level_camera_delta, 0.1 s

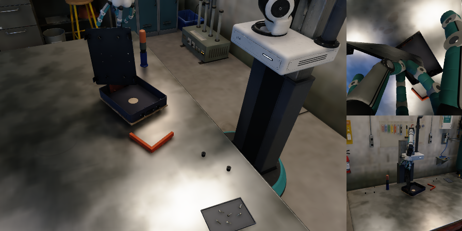R -220 421 1110, -16 97 17, 66 24 -71, 3, tips 0 -2 144, 89 -29 145, 9 1 141, -15 7 146, -89 -29 145. Base. Camera 773, 2 65 76, 100 -2 0

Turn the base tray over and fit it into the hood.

R500500500501500500501t502518486i500500500m488495493r514485488l501500500 B500500500
